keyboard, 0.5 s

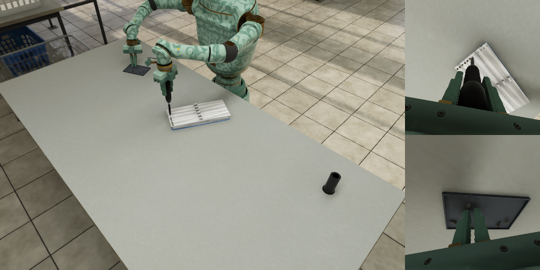R -448 940 1617, -1 94 -34, 100 0 -2, 8. L -172 779 1099, 0 100 0, 60 0 80, 34. Base. Camera 965, -1 70 72, 100 1 0

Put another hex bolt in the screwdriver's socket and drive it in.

R> a3 f3 w1 e3 L> f4 w1 x10
